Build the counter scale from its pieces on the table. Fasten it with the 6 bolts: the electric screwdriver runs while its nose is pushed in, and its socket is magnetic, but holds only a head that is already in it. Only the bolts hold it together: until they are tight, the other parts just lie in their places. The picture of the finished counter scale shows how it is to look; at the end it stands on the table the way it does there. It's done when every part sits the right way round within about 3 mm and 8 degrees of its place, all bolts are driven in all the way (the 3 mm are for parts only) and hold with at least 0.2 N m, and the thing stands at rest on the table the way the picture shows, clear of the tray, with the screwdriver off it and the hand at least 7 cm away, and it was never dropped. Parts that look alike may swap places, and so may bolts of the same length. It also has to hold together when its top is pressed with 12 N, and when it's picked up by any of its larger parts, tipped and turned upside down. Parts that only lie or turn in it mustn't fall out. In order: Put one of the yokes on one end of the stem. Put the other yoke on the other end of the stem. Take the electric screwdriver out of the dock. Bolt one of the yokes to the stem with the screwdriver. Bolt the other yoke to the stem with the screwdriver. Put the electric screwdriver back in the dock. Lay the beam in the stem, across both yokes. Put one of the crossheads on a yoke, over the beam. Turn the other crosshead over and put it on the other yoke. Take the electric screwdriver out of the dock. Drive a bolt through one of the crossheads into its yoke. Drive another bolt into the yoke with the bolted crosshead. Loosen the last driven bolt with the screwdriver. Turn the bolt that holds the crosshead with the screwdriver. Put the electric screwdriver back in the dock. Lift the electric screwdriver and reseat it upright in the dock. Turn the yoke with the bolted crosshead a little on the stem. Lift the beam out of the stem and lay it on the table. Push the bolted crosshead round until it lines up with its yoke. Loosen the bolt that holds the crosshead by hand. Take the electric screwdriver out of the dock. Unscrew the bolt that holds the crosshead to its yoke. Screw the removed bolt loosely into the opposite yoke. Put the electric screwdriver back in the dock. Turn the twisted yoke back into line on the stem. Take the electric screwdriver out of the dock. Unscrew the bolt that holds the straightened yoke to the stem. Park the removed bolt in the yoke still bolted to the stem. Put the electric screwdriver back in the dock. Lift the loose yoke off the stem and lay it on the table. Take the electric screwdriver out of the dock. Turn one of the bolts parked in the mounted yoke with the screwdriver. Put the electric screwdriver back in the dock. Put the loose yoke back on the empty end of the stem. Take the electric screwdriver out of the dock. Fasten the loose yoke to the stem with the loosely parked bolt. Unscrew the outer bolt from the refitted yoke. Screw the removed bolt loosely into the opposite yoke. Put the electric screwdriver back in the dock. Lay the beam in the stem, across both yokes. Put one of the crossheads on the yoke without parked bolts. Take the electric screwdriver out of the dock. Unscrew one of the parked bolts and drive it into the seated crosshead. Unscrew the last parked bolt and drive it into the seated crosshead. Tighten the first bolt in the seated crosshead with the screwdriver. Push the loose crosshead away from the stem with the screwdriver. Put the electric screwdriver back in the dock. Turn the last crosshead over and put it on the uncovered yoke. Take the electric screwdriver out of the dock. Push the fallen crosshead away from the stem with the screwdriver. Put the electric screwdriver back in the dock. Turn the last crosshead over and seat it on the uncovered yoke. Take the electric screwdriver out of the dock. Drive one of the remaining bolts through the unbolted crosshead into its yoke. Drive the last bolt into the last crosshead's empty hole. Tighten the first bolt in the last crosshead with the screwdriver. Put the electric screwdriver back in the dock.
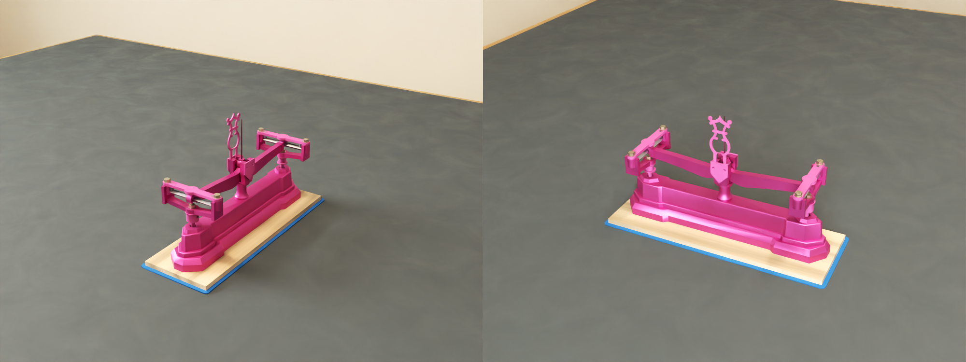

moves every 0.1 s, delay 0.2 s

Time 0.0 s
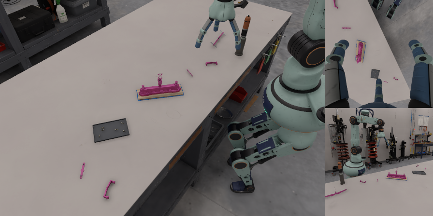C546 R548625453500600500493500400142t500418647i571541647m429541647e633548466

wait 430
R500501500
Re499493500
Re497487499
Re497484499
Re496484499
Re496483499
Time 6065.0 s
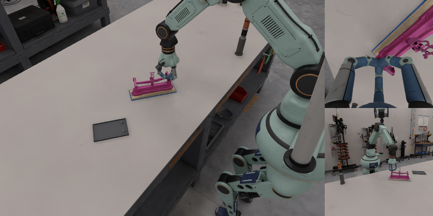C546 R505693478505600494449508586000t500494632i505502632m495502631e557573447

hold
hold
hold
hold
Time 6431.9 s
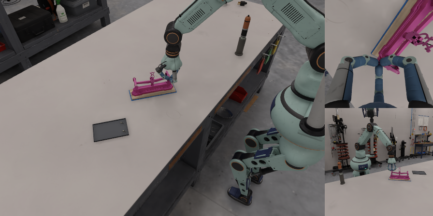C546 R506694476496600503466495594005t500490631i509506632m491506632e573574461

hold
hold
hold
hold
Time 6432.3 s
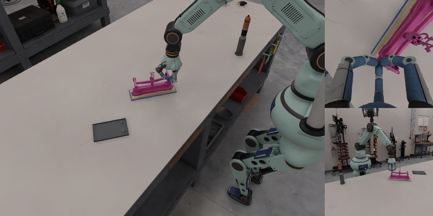C546 R506694476496600503466495594005t500490631i509506632m491506632e573574461

hold
hold
hold
hold
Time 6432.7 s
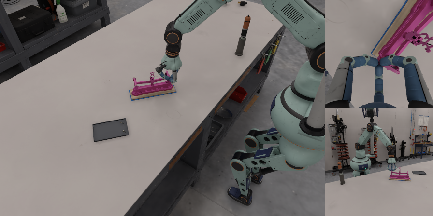C546 R506694476496600503466495594005t500490631i509506632m491506632e573574461

hold
hold
hold
hold
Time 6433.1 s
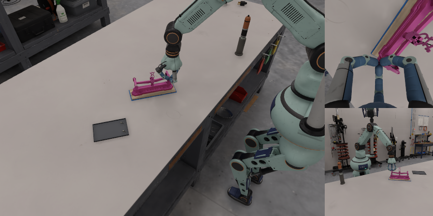C546 R506694476496600503466495594005t500490631i509506632m491506632e573574461

hold
hold
hold
hold
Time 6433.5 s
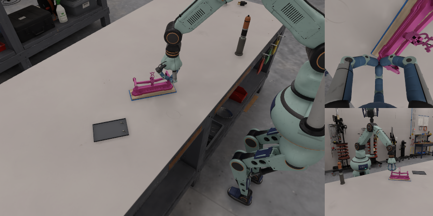C546 R506694476496600503466495594005t500490631i509506632m491506632e573574461

hold
hold
Rm504499497
Ri497499497
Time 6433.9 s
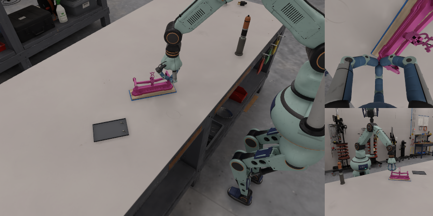C546 R506694476496600503466495594005t500490631i509506632m491506632e573574461

hold
hold
Ri496499498
hold
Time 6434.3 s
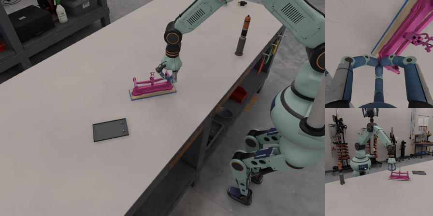C546 R506694476496600503466495594005t500490631i510506632m491506631e573574461

hold
hold
hold
hold
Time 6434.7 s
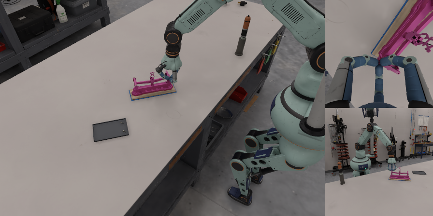C546 R506694476496600503466495594005t500490631i510506632m491506631e573574461

hold
hold
hold
hold
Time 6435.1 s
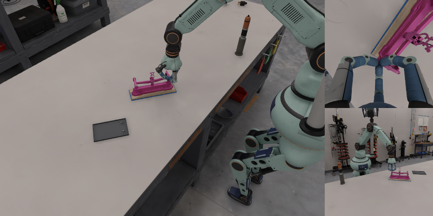C546 R506694476496600503466495594005t500490631i510506632m491506631e573574461

hold
hold
hold
hold
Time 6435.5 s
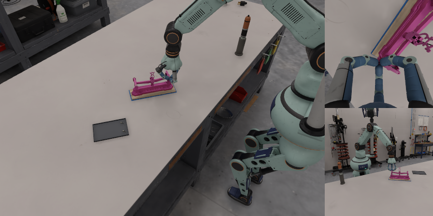C546 R506694476496600503466495594005t500490631i510506632m491506631e573574461

hold
hold
hold
hold
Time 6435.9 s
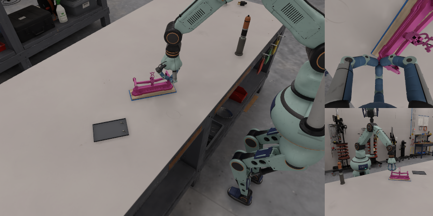C546 R506694476496600503466495594005t500490631i510506632m491506631e573574461

hold
hold
Ri496500498
hold
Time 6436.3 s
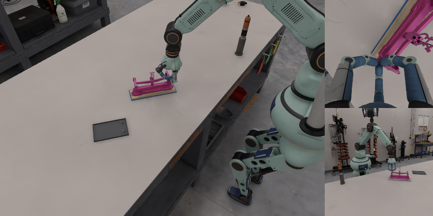C546 R506694476496600503466495594005t500490631i510506632m491506631e573574461

Rm503498497
Ri497498498m502498498
hold
hold
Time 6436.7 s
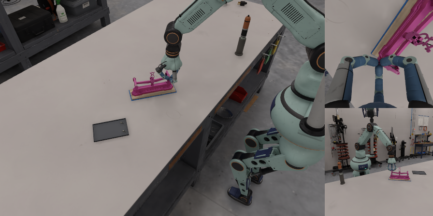C546 R506694476496600503466495594005t500490631i509506632m490505631e573574461

hold
hold
hold
Rm503499498
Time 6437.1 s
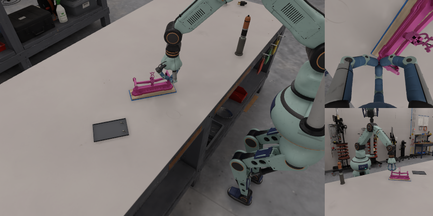C546 R506694476496600503466495594005t500490631i509506632m490505631e573574461

hold
hold
hold
hold
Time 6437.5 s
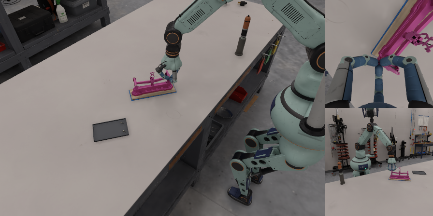C546 R506694476496600503466495594005t500490631i509506632m490505631e573574461

hold
hold
hold
hold
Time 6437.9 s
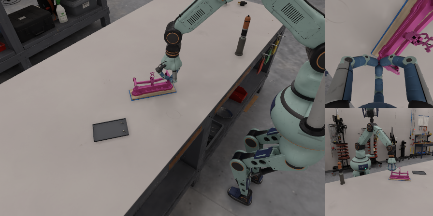C546 R506694476496600503466495594005t500490631i509506632m490505631e573574461

hold
hold
hold
hold
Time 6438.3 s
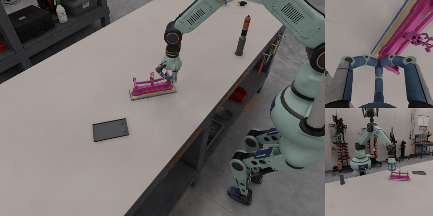C546 R506694476496600503466495594005t500490631i509506632m490505631e573574461

hold
hold
hold
hold
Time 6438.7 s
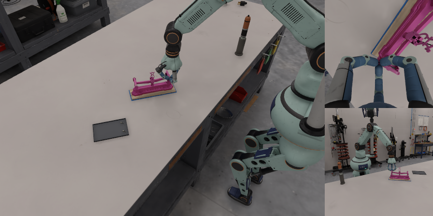C546 R506694476496600503466495594005t500490631i509506632m490505631e573574461

hold
hold
hold
hold
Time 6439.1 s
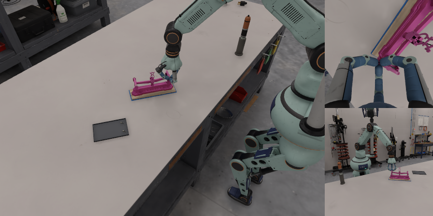C546 R506694476496600503466495594005t500490631i509506632m490505631e573574461

hold
hold
Rt500501499
hold
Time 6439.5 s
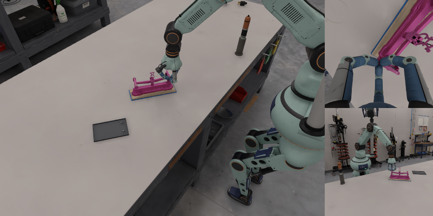C546 R506694476496600503466495594005t500490631i509506632m490505631e573574461

hold
hold
hold
hold
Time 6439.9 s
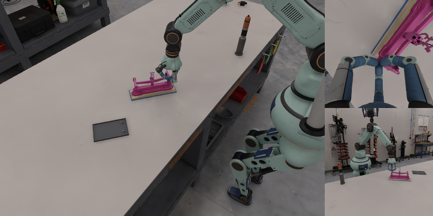C546 R506694476496600503466495594005t500490631i509506632m490505631e573574461

hold
hold
hold
hold
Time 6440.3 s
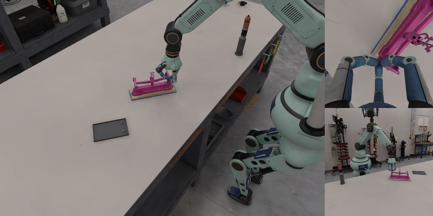C546 R506694476496600503466495594005t500490631i509506632m490505631e573574461

hold
hold
hold
hold
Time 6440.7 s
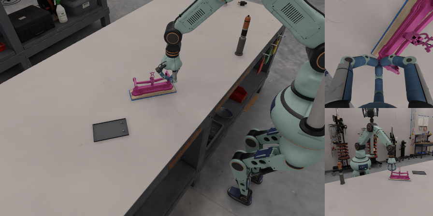C546 R506694476496600503466495594005t500490631i509506632m490505631e573574461

hold
hold
hold
hold
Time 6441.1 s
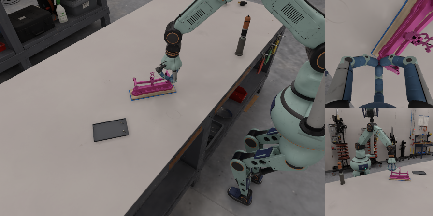C546 R506694476496600503466495594005t500490631i509506632m490505631e573574461

hold
hold
hold
hold
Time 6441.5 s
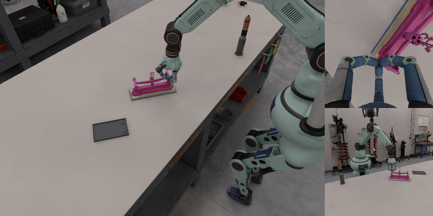C546 R506694476496600503466495594005t500490631i509506632m490505631e573574461

hold
hold
hold
hold
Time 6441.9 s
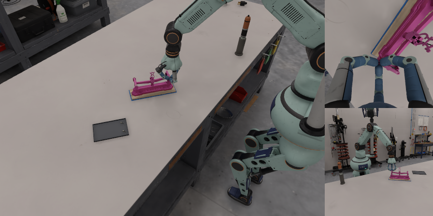C546 R506694476496600503466495594005t500490631i509506632m490505631e573574461

hold
hold
hold
hold
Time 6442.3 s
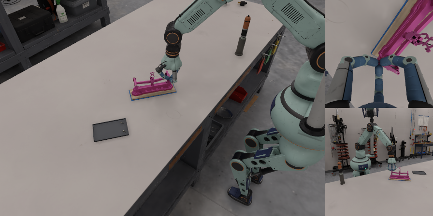C546 R506694476496600503466495594005t500490631i509506632m490505631e573574461

hold
hold
Rt500501500
hold
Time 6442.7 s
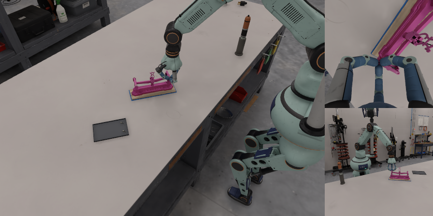C546 R506694476496600503466495594005t500490631i509506632m490505631e573574461

hold
hold
hold
hold
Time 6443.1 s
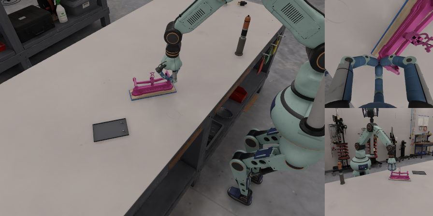C546 R506694476496600503466495594005t500490631i509506632m490505631e573574461

hold
hold
hold
Rm503500498
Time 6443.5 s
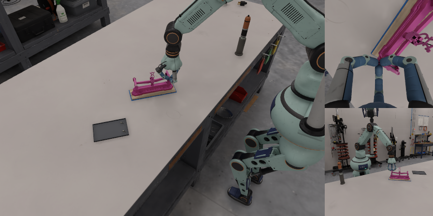C546 R506694476496600503466495594005t500490631i509506632m490505631e573574461

hold
hold
hold
hold
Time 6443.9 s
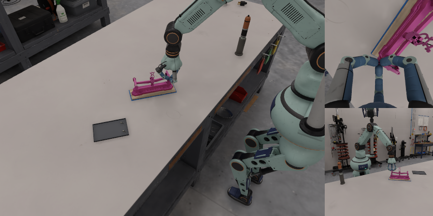C546 R506694476496600503466495594005t500490631i509506632m490506631e573574461

hold
hold
hold
hold
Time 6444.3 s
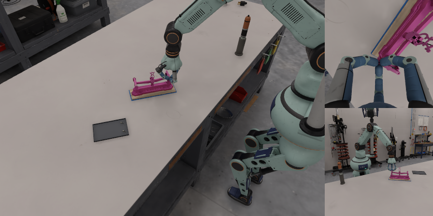C546 R506694476496600503466495594005t500490631i509506632m490506631e573574461

hold
hold
hold
hold
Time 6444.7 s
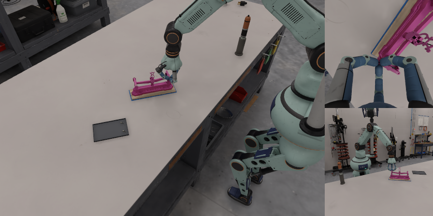C546 R506694476496600503466495594005t500490631i509506632m490506631e573574461

hold
hold
hold
hold
